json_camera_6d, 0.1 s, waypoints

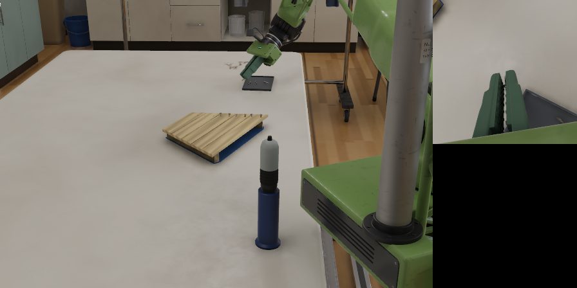R 84 -211 1946, -62 77 -14, -51 -27 81, 6. Base. Camera 1381, -2 -92 -39
{"arm": {"position": [0.084, -0.211, 1.946], "rotation": [-0.589, -0.578, -0.566, -0.514, -0.273, 0.813], "gripper": 0.006}, "base": [0.000, 0.000, 0.000]}

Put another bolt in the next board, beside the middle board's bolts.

{"arm": {"position": [0.077, -0.209, 1.924], "rotation": [-0.663, -0.518, -0.541, -0.480, -0.260, 0.838], "gripper": 0.000}, "base": [0.000, 0.000, 0.000]}
